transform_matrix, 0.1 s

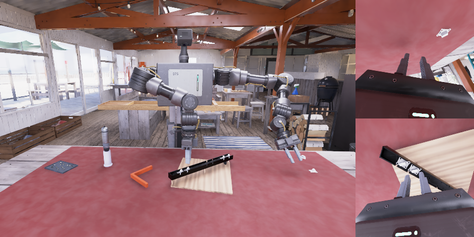R 498 -40 106, 0 0 -100, -95 32 0, 23. L 498 531 73, 60 20 -78, 16 92 36, 29. Base. Camera 1359 -188 527, -96 11 -24, 11 99 0
right matrix: -0.320 -0.947 -0.001 0.498 -0.947 0.320 0.000 -0.040 0.001 0.001 -1.000 0.106; gripper: 0.023
left matrix: -0.788 0.155 0.596 0.498 0.334 0.921 0.201 0.531 -0.518 0.358 -0.777 0.073; gripper: 0.029
base: 0.000 0.000 0.000

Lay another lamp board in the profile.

right matrix: -0.321 -0.947 -0.001 0.498 -0.947 0.321 -0.001 -0.040 0.001 0.001 -1.000 0.106
left matrix: -0.734 -0.059 0.677 0.514 0.127 0.967 0.222 0.582 -0.667 0.249 -0.702 0.070; gripper: 0.027
